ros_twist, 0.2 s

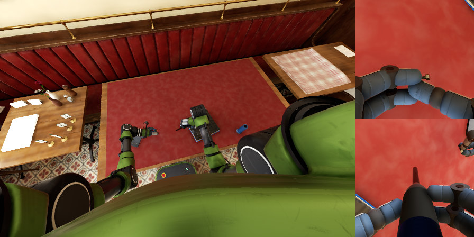R 407 -140 935, 18 52 -84, 27 79 55, 19, tips 0 -18 127, 12 20 130, -12 16 130. L 465 81 824, 27 -59 -77, -64 -70 31, 0, tips 0 3 127, 12 -2 130, -12 -3 130. Base. Camera 94 -14 1737, 43 -10 -90, -23 -97 0

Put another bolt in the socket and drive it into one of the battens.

right_twist: {linear: {x: 0.018, y: 0.216, z: 0.004}, angular: {x: 0.62, y: -0.10, z: -0.33}}
right_gripper: {position: 0.003}
right_thumb: {thumb_x: 0.000, thumb_y: 0.000, thumb_z: 0.000}
right_index: {index_x: 0.000, index_y: 0.000, index_z: 0.000}
right_middle: {middle_x: 0.000, middle_y: 0.000, middle_z: 0.000}
left_twist: {linear: {x: 0.000, y: 0.000, z: 0.000}, angular: {x: 0.00, y: 0.00, z: 0.00}}
left_gripper: {position: 0.000}
left_thumb: {thumb_x: 0.000, thumb_y: 0.000, thumb_z: 0.000}
left_index: {index_x: 0.000, index_y: 0.000, index_z: 0.000}
left_middle: {middle_x: 0.000, middle_y: 0.000, middle_z: 0.000}
cmd_vel: {linear: {x: 0.000, y: 0.000}, angular: {z: 0.00}}
